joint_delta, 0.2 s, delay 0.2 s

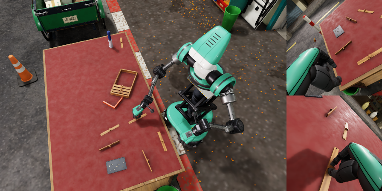R joints 57 19 -52 79 16 -71 50, 652 -82 20, 6 0 -100, 100 -8 6, 0, tips 16 36 124, 17 54 126, 7 43 71, -10 40 63, -21 39 57. L joints 54 61 -15 103 70 -88 7, 541 350 261, 0 -1 -100, -96 26 0, 14, tips 15 -26 124, 15 -67 126, 6 -43 75, -10 -40 66, -21 -39 59. Torso joints 206. Base. Camera 1038 659 1579, -29 -48 -83, -84 54 -2

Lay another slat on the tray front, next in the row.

R501502501506501495499500t500507498i501491497m500500495r500500496l500500497 Lt500500500i500500499m500500500r500500500l500500500 B500500500
